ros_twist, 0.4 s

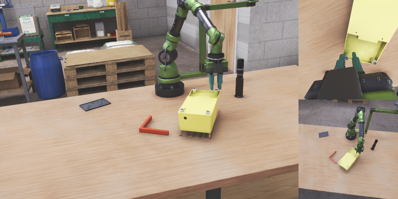R 361 119 140, 0 -1 -100, -16 -99 1, 25. Camera 1510 -410 604, -91 17 -38, 21 97 -7

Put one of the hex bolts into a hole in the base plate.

twist: {linear: {x: 0.012, y: -0.174, z: 0.056}, angular: {x: 0.00, y: 0.00, z: 0.22}}
gripper: {position: 0.023}
